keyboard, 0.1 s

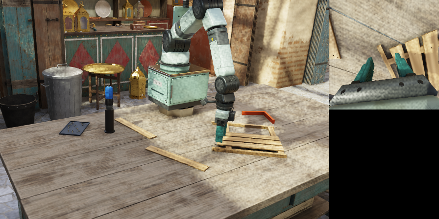R 258 578 1281, -1 100 1, 35 -1 94, 58. Camera 645, 2 35 94, 100 -4 0

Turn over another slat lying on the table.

> a11 f2 s21 e2
